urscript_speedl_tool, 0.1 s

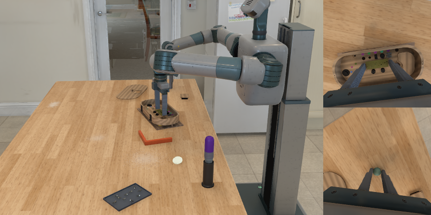R 35 784 2399, 0 100 1, 82 0 -57, 32. L -11 762 1927, 0 100 1, 37 0 -93, 88. Base. Camera 1562, 0 36 93, 100 1 0

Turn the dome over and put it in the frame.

speedl(in_tool([-0.045, 0.019, -0.113, -0.06, -0.11, -0.08]), a=5) # right
rq_move(196) # right
speedl(in_tool([-0.002, -0.001, -0.096, 0.00, 0.00, 0.00]), a=5) # left
rq_move(69) # left
set_base([0.000, 0.000, 0.00])
